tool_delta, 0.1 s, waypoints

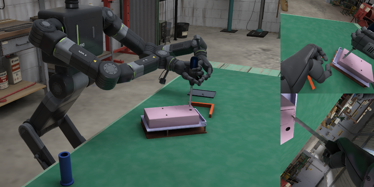R 243 495 1382, 27 14 -95, 94 16 29, 0, tips 16 44 122, 23 53 124, 6 52 123, -10 37 75, -23 36 73. L 277 548 1583, -55 61 -57, -79 -16 59, 2, tips 17 -34 106, 18 -60 108, 7 -43 74, -10 -40 66, -21 -39 59. Base. Camera 719, 0 37 93, 100 1 0

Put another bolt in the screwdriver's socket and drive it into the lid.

R501497497501501499500t500502499i499497499m500501499r500504490l502503487 L500500500500500500501t500501500i500500500m500500499r500500500l500500500 B501500500
